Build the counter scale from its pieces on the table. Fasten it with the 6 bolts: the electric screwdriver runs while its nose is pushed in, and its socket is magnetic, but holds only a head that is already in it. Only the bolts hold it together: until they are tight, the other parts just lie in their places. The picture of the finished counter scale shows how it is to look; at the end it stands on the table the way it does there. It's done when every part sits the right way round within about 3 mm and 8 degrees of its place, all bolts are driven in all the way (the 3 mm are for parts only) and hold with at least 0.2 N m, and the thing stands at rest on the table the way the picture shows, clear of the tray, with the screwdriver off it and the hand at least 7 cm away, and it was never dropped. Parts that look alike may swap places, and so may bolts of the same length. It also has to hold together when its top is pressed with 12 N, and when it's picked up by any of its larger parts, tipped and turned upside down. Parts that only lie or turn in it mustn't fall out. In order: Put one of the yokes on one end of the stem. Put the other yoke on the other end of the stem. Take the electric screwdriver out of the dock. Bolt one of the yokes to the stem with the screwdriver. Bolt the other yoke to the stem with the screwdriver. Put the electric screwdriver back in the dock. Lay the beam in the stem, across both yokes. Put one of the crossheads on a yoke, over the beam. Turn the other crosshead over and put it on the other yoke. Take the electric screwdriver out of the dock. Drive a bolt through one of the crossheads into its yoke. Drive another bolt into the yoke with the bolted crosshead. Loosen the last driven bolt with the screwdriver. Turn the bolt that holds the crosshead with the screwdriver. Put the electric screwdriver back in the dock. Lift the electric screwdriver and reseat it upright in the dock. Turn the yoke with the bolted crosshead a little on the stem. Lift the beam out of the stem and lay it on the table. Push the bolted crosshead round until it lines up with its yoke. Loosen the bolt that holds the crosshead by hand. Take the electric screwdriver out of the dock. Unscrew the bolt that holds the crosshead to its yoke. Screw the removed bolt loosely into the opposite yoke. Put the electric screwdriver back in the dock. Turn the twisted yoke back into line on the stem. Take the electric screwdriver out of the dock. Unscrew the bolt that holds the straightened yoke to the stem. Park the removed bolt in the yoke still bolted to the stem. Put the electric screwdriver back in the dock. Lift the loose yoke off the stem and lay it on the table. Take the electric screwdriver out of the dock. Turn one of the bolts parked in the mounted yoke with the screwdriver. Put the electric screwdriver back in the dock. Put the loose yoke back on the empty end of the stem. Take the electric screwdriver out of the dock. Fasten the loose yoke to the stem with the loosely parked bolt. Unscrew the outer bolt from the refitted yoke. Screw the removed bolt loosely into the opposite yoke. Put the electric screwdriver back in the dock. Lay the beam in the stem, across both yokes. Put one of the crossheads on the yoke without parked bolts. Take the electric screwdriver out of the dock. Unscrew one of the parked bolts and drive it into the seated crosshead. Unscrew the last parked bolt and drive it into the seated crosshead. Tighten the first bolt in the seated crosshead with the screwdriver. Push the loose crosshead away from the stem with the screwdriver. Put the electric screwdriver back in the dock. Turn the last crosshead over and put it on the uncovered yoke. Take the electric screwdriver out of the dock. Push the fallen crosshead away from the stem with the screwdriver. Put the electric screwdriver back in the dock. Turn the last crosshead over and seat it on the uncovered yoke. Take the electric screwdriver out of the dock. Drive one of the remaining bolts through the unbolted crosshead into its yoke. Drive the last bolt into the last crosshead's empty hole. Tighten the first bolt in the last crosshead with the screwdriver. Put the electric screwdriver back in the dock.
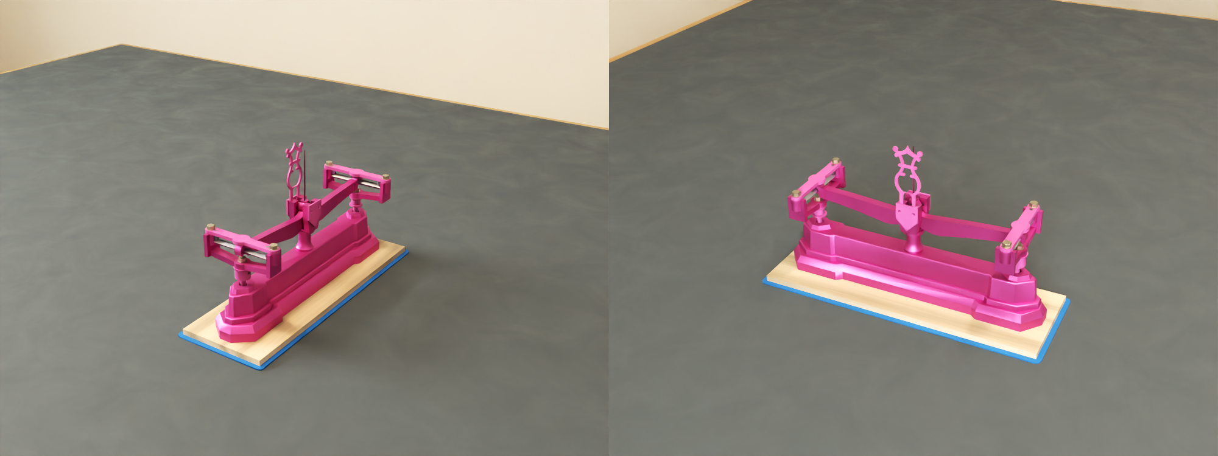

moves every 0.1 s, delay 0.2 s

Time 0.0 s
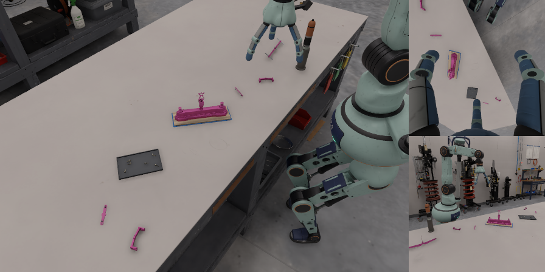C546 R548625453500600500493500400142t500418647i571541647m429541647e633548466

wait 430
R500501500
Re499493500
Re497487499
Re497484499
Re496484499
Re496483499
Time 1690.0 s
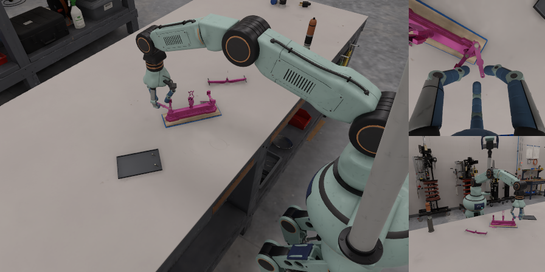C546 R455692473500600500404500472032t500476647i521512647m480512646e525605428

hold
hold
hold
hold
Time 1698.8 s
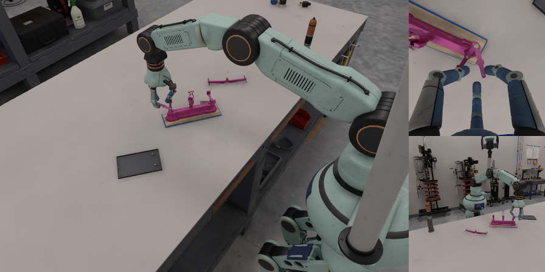C546 R456692474500600500403500478032t500476647i521512647m480512646e526604428

hold
hold
Ri498498499
hold
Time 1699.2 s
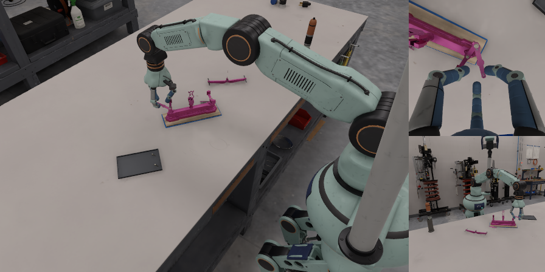C546 R455692474500600500403500478032t500476647i521512646m480512646e526604428

hold
Ri498498500
hold
hold
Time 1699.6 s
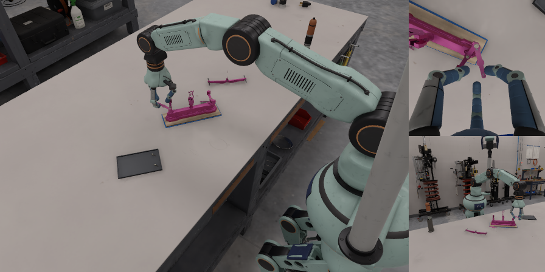C546 R455692474500600500403500478032t500476647i521512646m480512646e526604428

hold
hold
hold
hold
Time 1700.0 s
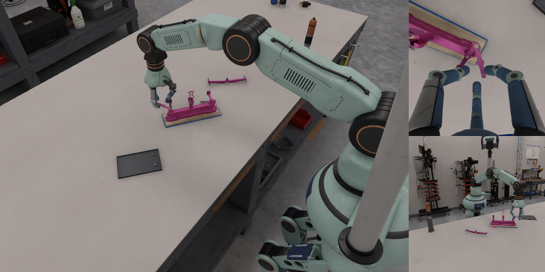C546 R455692474500600500403500478032t500476647i521512647m480512646e526604428

Ri497497499
hold
hold
hold
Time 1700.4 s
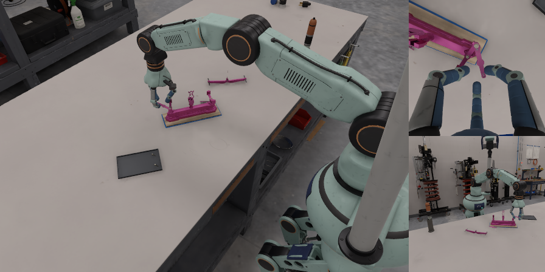C546 R455692474500600500403500478032t500476647i521512647m480512646e526604428

hold
hold
hold
hold
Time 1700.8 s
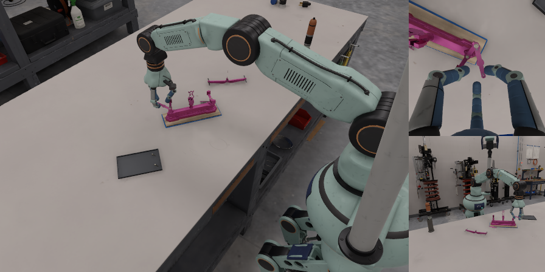C546 R455692474500600500403500478032t500476647i521512647m480512646e526604428

hold
Ri498498499
hold
hold
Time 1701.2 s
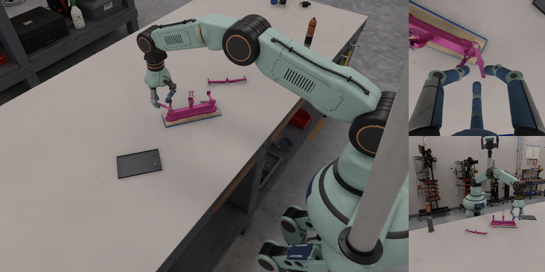C546 R455692474500600500403500478032t500476647i521512647m480512646e526604428

hold
hold
hold
hold
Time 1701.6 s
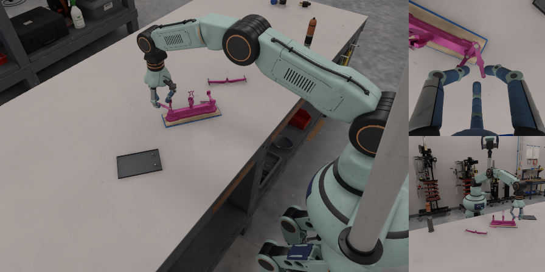C546 R456692474500600500403500478032t500476647i521512647m480512646e526604428

hold
hold
hold
hold
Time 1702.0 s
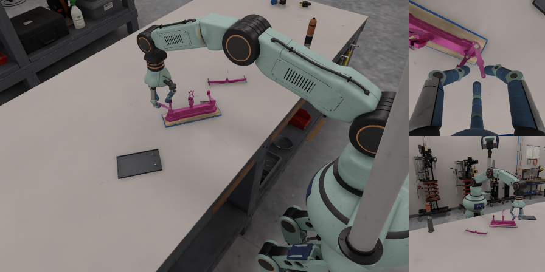C546 R456692474500600500403500478032t500476647i521512647m480512646e526604428

hold
hold
hold
hold
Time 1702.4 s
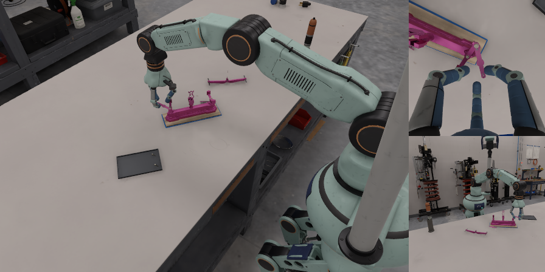C546 R455692474500600500403500478032t500476647i521512647m480512646e526604428

hold
hold
hold
hold
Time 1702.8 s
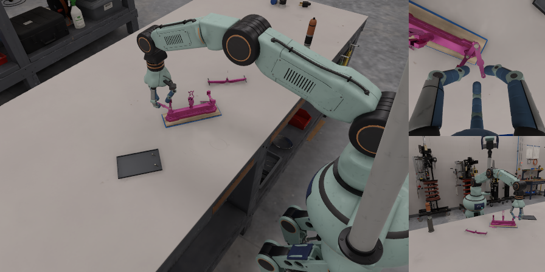C546 R455692474500600500403500478032t500476647i521512647m480512646e526604428

hold
R500500501500501500500
R501500501500502500500
hold
